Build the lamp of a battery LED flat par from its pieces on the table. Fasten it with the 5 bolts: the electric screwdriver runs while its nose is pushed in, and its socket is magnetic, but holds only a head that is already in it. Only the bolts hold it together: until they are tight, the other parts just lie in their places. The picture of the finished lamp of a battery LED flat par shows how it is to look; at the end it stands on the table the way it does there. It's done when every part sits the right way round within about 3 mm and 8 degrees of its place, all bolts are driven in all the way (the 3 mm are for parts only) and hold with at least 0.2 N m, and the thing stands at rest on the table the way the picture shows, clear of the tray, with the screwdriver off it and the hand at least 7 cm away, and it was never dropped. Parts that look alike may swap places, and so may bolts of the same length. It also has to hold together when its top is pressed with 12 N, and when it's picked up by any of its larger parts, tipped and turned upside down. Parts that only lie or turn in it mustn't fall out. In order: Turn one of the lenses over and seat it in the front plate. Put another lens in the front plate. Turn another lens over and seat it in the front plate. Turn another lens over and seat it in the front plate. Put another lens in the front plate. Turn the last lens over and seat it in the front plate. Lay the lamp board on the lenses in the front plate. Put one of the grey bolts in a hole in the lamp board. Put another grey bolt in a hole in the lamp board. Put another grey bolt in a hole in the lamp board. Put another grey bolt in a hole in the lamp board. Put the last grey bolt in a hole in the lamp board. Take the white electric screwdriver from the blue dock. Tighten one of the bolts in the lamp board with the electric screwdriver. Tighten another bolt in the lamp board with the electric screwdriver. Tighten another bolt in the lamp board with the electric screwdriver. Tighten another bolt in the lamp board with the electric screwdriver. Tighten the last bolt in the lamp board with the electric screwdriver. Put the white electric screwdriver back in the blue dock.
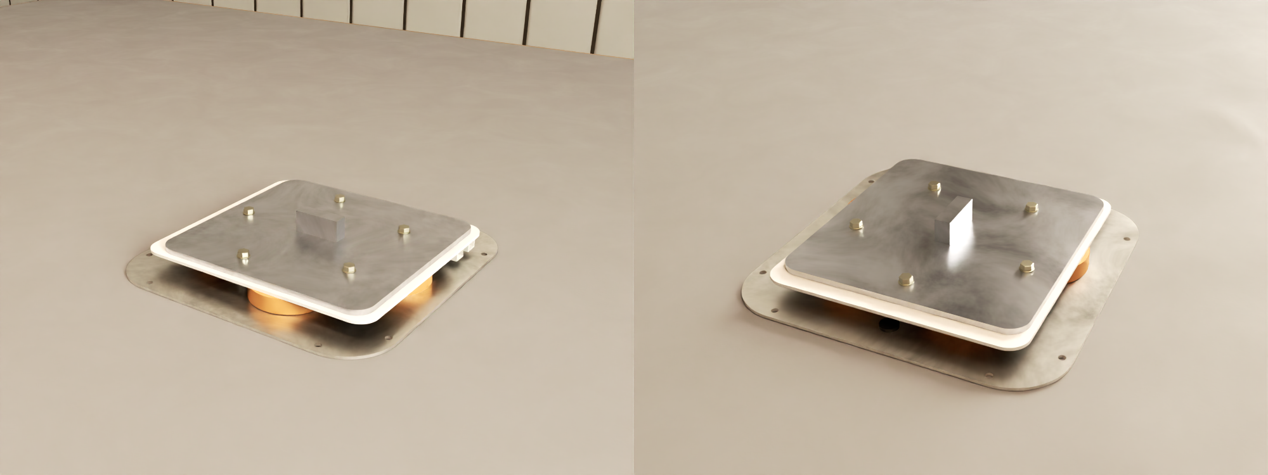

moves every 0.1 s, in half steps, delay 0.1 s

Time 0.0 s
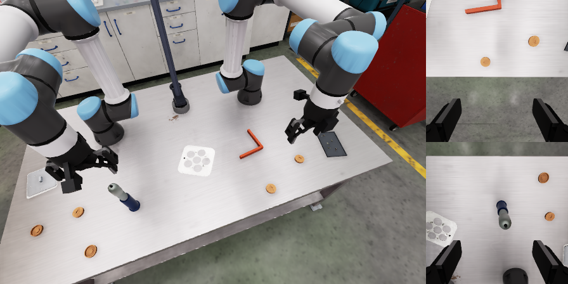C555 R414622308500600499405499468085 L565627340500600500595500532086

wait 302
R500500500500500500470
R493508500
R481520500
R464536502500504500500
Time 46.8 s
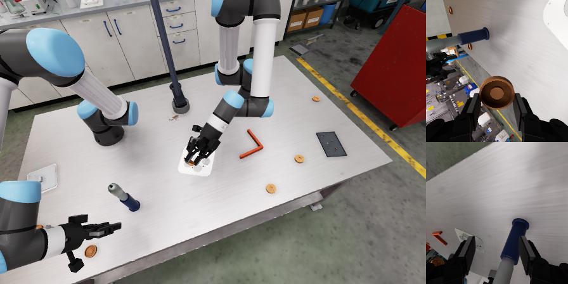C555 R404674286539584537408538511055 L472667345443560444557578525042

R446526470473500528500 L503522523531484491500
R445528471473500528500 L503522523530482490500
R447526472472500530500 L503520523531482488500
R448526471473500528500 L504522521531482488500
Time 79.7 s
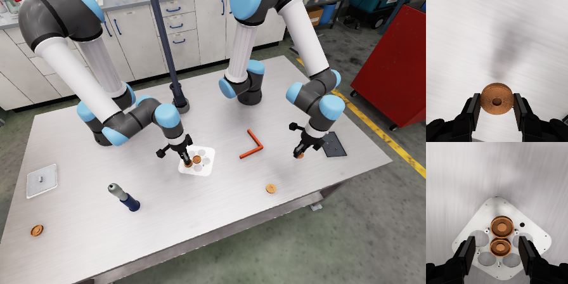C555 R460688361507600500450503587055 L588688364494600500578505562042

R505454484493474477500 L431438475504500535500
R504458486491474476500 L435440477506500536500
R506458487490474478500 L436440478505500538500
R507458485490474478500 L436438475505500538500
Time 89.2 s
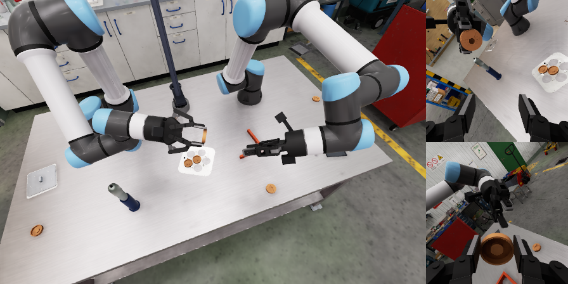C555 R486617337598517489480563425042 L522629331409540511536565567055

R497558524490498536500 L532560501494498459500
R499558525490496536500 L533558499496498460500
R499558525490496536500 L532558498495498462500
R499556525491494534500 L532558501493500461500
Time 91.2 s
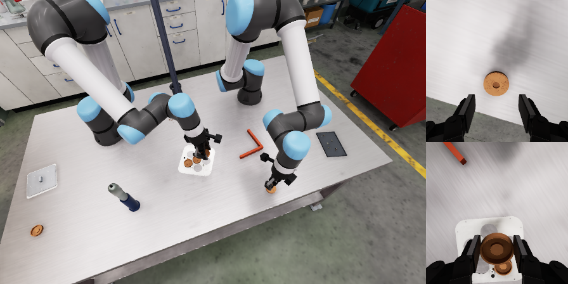C555 R486680362520598497475502403042 L556694331499600500578501563056

R502566524500490523500
R500564519501494514500
R502556513501498505500
R500544507
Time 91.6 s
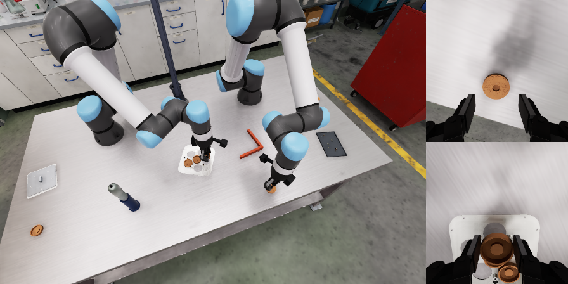C555 R486694367506600498481499402042 L555695331499600500578501563056

R499532502500500500500
R500516500
hold
hold
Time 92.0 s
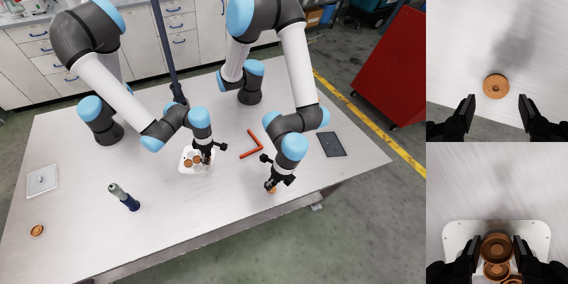C555 R486700367505600498482499402042 L555695331499600500578501563056

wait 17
R499506502
R497516501499500497500
R497520501
R500514500
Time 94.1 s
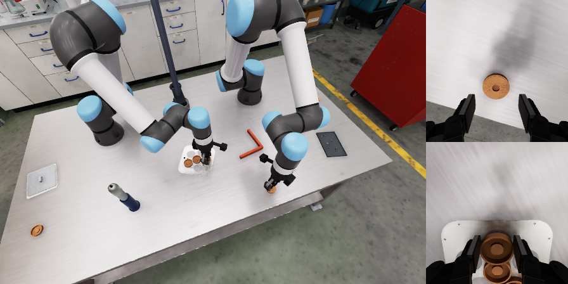C555 R485702367506600498482499402042 L555695331499600500578501563055

R500508500
R500506500
R500504500
hold
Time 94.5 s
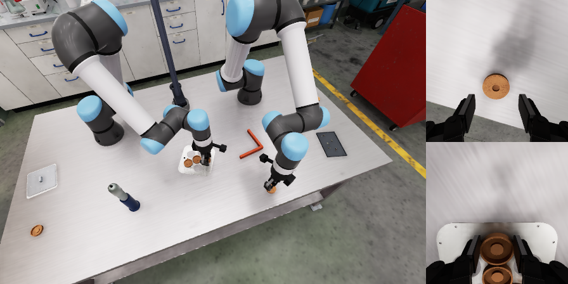C555 R485704367507600498481499402042 L555695331499600500578501563055

R497502501
R497502501499500502500
R497502501500500504500
R497504501503500507500
R497504501503500507500
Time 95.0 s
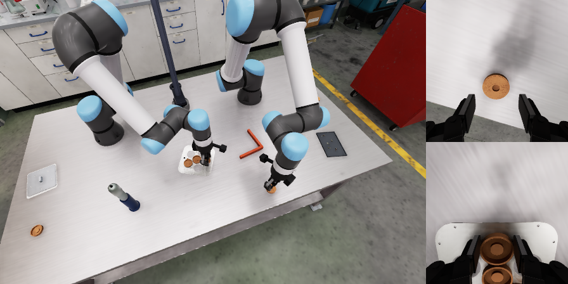C555 R485704368505600498481499402042 L555695331499600500578501563055

R497502501500500507500
R497502501500500504515
R500502500501500503513
hold
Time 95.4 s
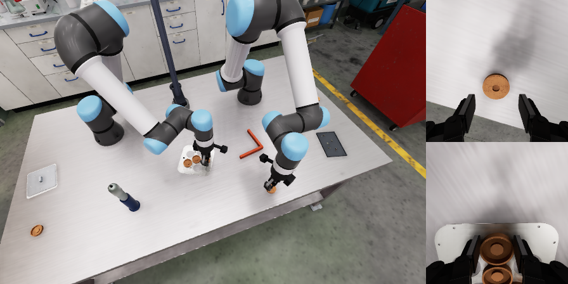C555 R485705368501600499481499402052 L555695331499600500578501563055

hold
hold
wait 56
L500502500
L498510499
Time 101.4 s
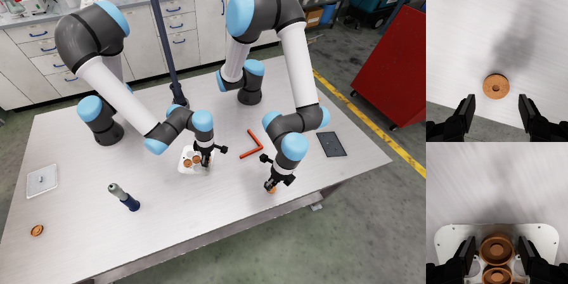C555 R485705368500600499481499402055 L555695331499600500578501563055

L498520499
L498528499
L498530499
L499528502
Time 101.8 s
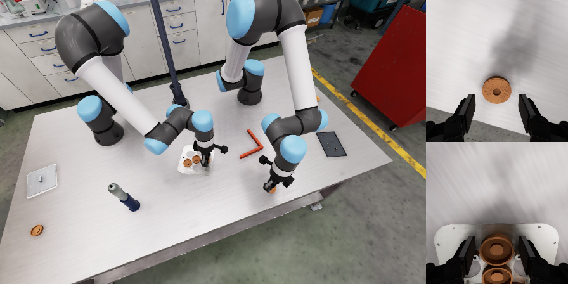C555 R485705368500600499481499402055 L555699330499600500578501563055

L499520502
L500512500
L500506500500500500475
hold
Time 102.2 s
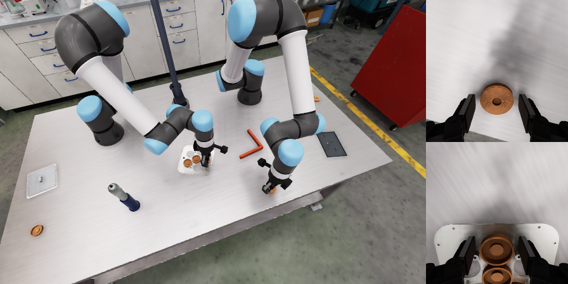C555 R485705368500600499481499402055 L555704331499600500578501563056

hold
hold
hold
hold
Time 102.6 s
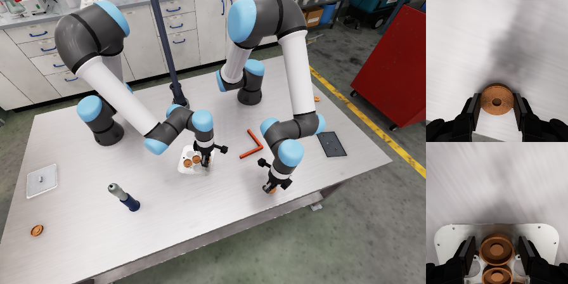C555 R485705368500600499481499402055 L555704331499600500578501563042

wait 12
R500498500
R500486500 L500486500
R498470499 L498468499
R497448493499500497500 L491442499
R493430489499502495500 L481426500501500505500
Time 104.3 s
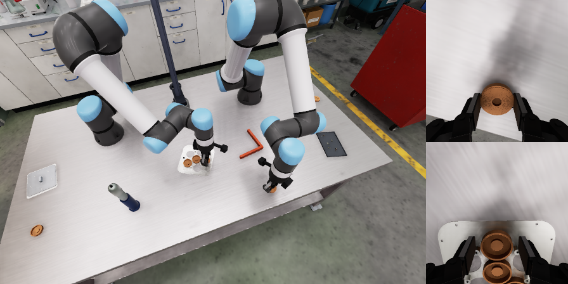C555 R485702367500600499481499402055 L555701331499600500578501563042

R492422483499506486500 L469418500502500515500
R490428478499510478500 L462420500503500525500
R491436476499512474500 L460428501505500531500
R491440476500514469500 L458434500506500536500
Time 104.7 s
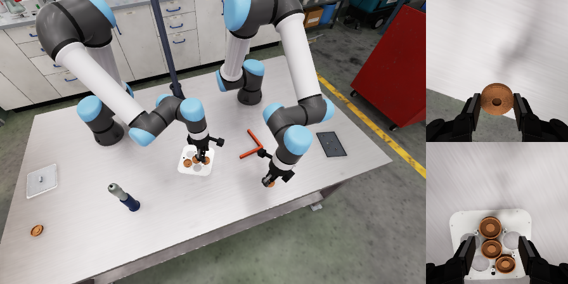C555 R483686364511599498477500403055 L549684331490599500577508563042

R492444479500514469500 L461440499507500539500
R492444479501514468500 L462438500505500538500
R492444479501514468500 L462438500505500538500
R490444478501512468500 L461440499505502538500
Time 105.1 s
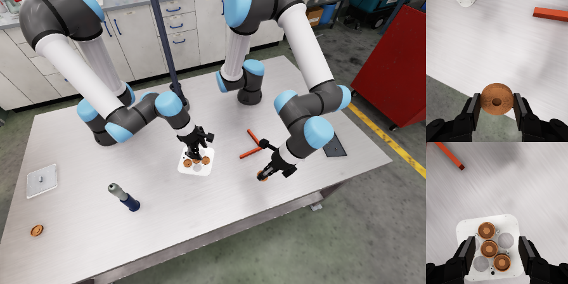C555 R481673359533594496468507405055 L540670331465593503573526563042

R491446480503512469500 L462440500505500538500
R491446480504512467500 L462438500505500538500
R492444479504512467500 L462436500507500539500
R492442479505512468500 L461436502507500539500
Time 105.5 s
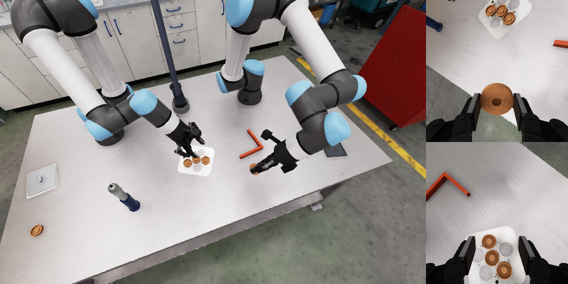C555 R479661355555583493462517409055 L531656331441581506564542564042

R492444479505510468500 L462436500505500538500
R492444479506510466500 L462438500505500538500
R492444479508510467500 L462438500507502539500
R492444479508508467500 L462438500507502539500
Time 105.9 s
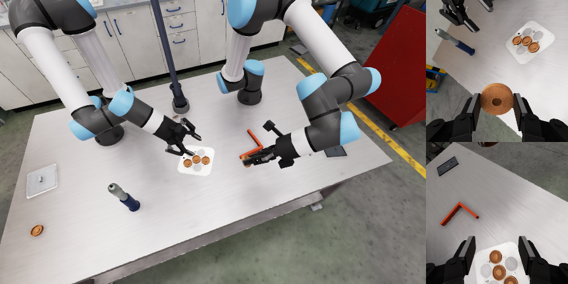C555 R477648350573568490460530413055 L523642331422562508551556566042

R491444480509506466500 L463436499505500538500
R491442480509506466500 L465438500504500540500
R492442479509506466500 L465438500506500541500
R493444477509506466500 L465438500507500539500
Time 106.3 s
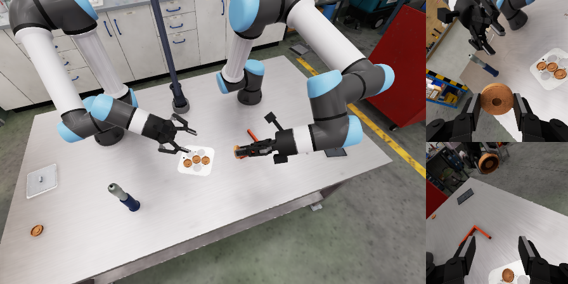C555 R475635346586549490465545418055 L515628331408539509535566567042

R493442477509506466500 L463434499505502538500
R492440479509504466500 L461432499505502538500
R490442478509502466500 L456436499505502534500
R490442478510502464500 L453440500502500527500
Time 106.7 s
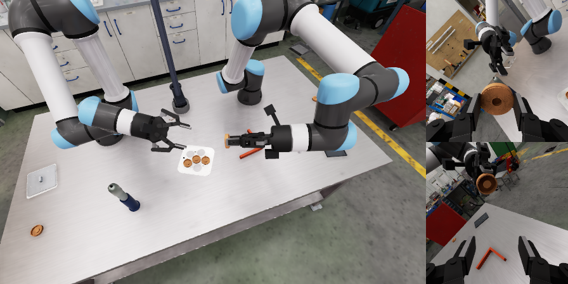C555 R473622341595527488474558423055 L506614332401513510517570569042

R488438477511500467500 L450454502501500517500
R488434474509500470500 L449470504502500508500
R502442473506498478500 L453488504
R521454477504498486500 L463496503501500503500
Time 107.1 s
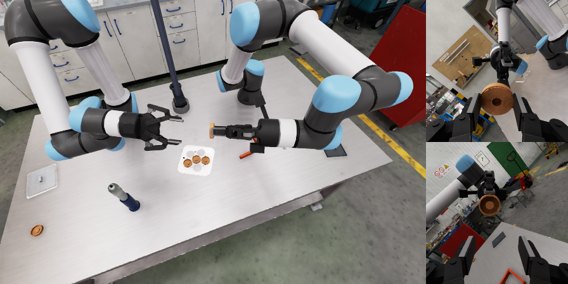C555 R470608336599506487487568428055 L496604332401501510508571570042

R531470484 L480500502
R531488491500500496500 L493500500
R521498496
L500500500
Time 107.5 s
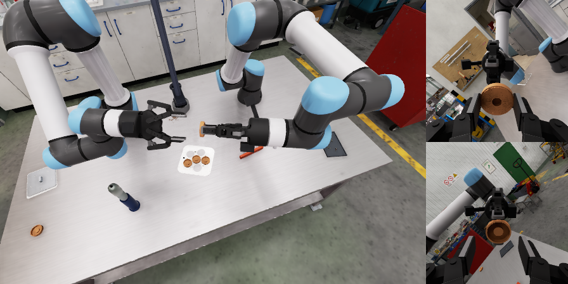C555 R475601333599500488492570429055 L490603333401500511507571570042

hold
hold
hold
hold
hold
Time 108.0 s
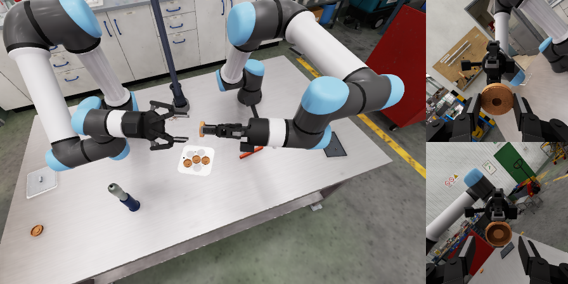C555 R476601333599500488492570429055 L490603333401500510507571570042

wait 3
R509500496
R520500494
R530502493
R533502492
R529500494
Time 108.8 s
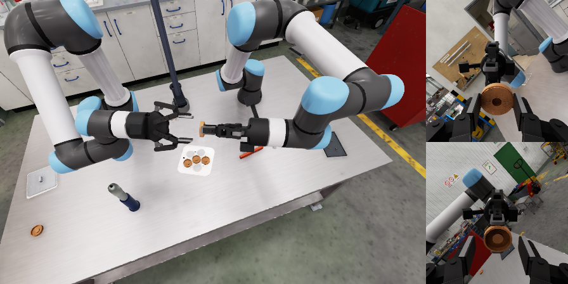C555 R480601332599500488492570429055 L490603333401500511507571570042

R523500497
R513500498
R507500500500500500475
hold
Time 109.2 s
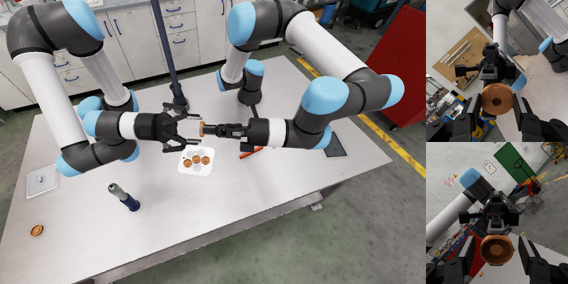C555 R485601331599500488492570429055 L490603333401500510507571570042

R500500500
hold
hold
hold
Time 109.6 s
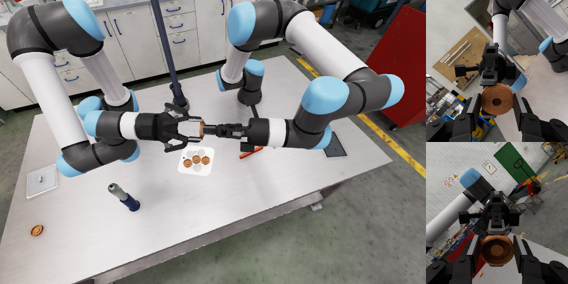C555 R485601331599500488492570429042 L490603333401500510507571570042

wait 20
L500500500500500500514
L500500500500500500513
hold
hold
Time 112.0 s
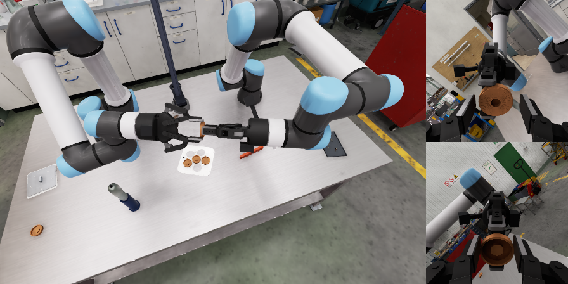C555 R486601331599500488492570429042 L490603333401500511507571570054

L500500500
hold
L504500500
L521500496
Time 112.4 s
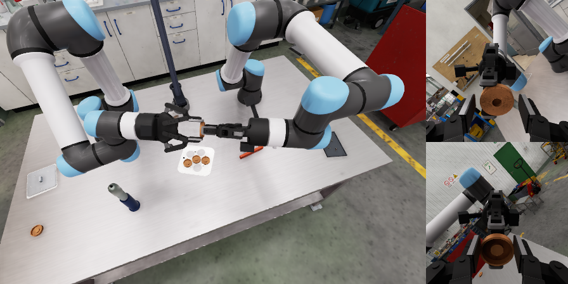C555 R485601331599500488492570429042 L490603333401500510507571570055

L541500494
L563502496
L579508506
L587518522499500497500
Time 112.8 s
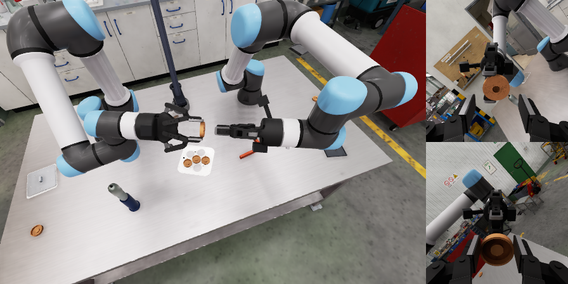C555 R485601331599500488492570429042 L501603332401500510507571570055

R501504503 L585528542500502493500
R500518512498500503500 L580538558498502487500
R499534518492500509500 L570544566499502483500
R499546525483500516500 L568542569496500479500
